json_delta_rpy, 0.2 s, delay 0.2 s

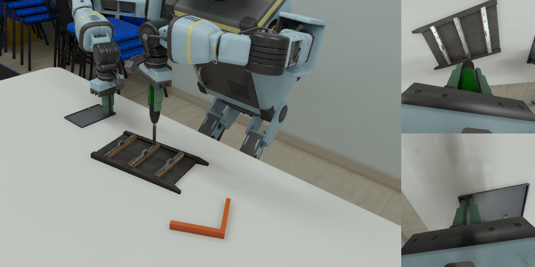R 397 -248 778, 0 0 -100, 100 3 0, 9. L 455 29 922, 0 1 -100, -33 -94 -1, 31. Base. Camera 1242 784 1461, -70 -51 -50, -63 77 8

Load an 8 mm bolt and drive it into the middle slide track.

{"right": {"position": {"x": 0.5, "y": -0.1, "z": -0.2}, "grip": 0.00}, "left": {"grip": 0.00}}
